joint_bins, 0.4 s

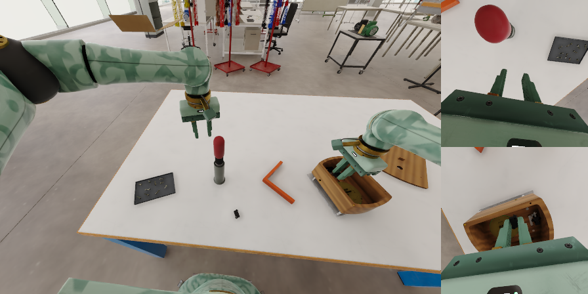R joints 77 65 -72 100 114 -106 -34, 487 -376 863, 0 1 -100, 98 19 0, 15. L joints 115 23 -107 88 132 -95 107, 542 103 957, 1 0 -100, -29 96 -1, 33. Torso joints 266. Base. Head 6 48. Camera 175 7 1299, 67 6 -74, 10 -100 0

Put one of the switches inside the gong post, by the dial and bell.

110 122 127 120 106 151 116 28 128 128 128 128 128 128 128 76 128 128 128 128 128 128
